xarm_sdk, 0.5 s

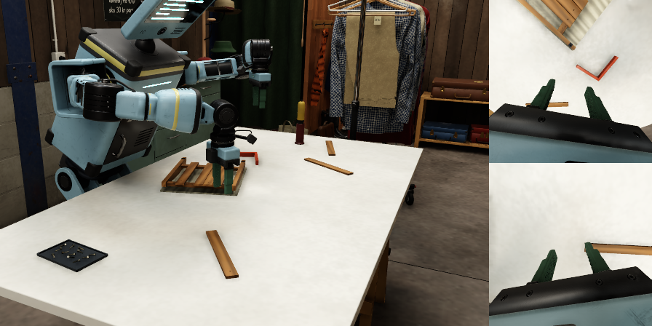R 565 -267 878, -1 1 -100, 83 -56 -1, 54. L 434 289 1018, 0 0 -100, -71 71 0, 57. Base. Camera 1149 -1393 1328, -40 87 -29, 91 42 2
right.set_servo_cartesian([565.4, -267.4, 877.7, -179.5, -0.2, 56.1])
right.set_gripper_position(420)
left.set_servo_cartesian([434.1, 289.5, 1018.4, -180.0, 0.1, -134.9])
left.set_gripper_position(443)
base.move(0.0, 0.0, 0.0)

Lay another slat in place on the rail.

right.set_servo_cartesian([599.9, -344.7, 871.9, -179.8, -0.3, 95.7])
right.set_gripper_position(459)
left.set_servo_cartesian([434.1, 289.5, 1018.6, -180.0, 0.1, -134.9])
base.move(-0.1, 0.1, 0.0)
